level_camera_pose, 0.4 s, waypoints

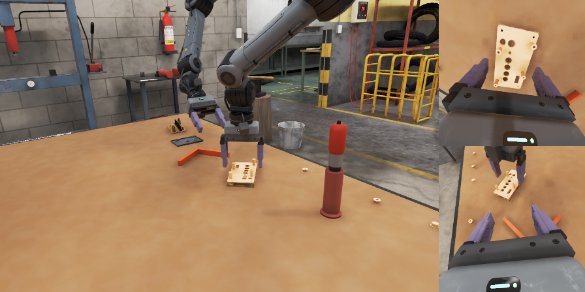R -39 287 1023, 38 57 -73, -89 0 -46, 80. L 54 355 846, 1 100 0, -98 1 18, 94. Base. Camera 400, -1 33 94, 100 4 0
R490572506538557427411500454080 L513589461501600500402501518094 B500500500

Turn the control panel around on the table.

L513596462500600500402500518094
